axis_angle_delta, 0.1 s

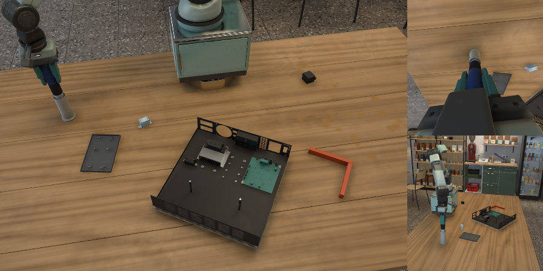R 142 -521 176, -1 0 -100, -10 99 0, 33. Camera 1050 -164 892, -64 8 -76, 15 99 -2

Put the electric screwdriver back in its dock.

position: 0.1 0.0 0.0; rotation: -0.13 -0.99 0.01 0.5; gripper: 5.8
